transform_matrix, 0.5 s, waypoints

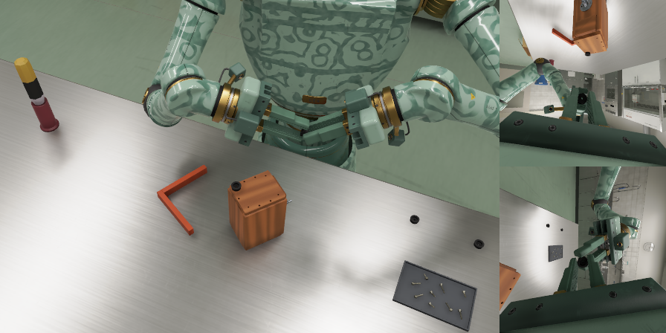R 457 -30 294, 1 95 -31, -17 31 94, 19. L 457 -8 288, 13 -88 -45, 98 6 17, 18. Base. Camera 1066 -32 933, -62 -9 -78, -14 99 0
right matrix: -0.985 -0.171 0.005 0.457 -0.048 0.305 0.951 -0.030 -0.164 0.937 -0.309 0.294; gripper: 0.019
left matrix: 0.126 0.984 0.127 0.457 0.463 0.055 -0.884 -0.008 -0.877 0.170 -0.449 0.288; gripper: 0.018
base: 0.000 0.000 0.000

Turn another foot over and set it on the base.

right matrix: -0.985 -0.171 0.006 0.456 -0.047 0.306 0.951 -0.030 -0.165 0.937 -0.309 0.295; gripper: 0.000
left matrix: 0.126 0.984 0.128 0.458 0.463 0.056 -0.885 -0.008 -0.877 0.171 -0.449 0.288; gripper: 0.034
